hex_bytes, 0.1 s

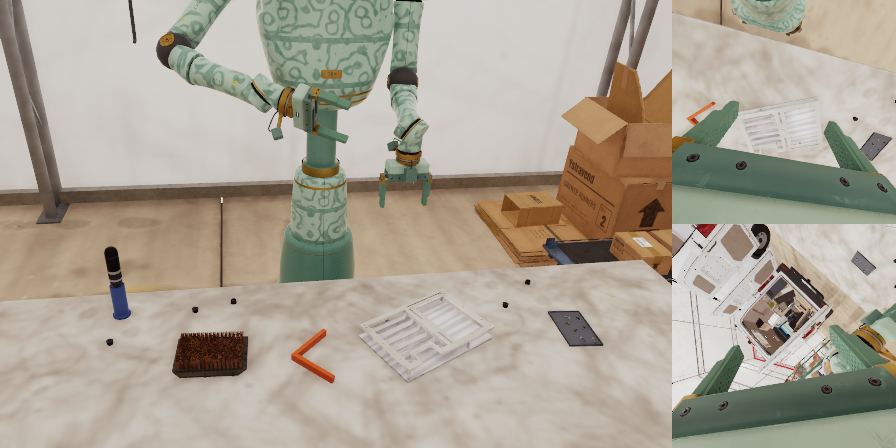R 37 427 1242, 93 19 -32, 0 85 53, 110. L 216 696 1383, 0 100 0, 98 0 18, 110. Base. Camera 1013, 2 49 87, 100 -4 0

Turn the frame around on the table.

82783A7D76727F484D000800800800800800800000800800800
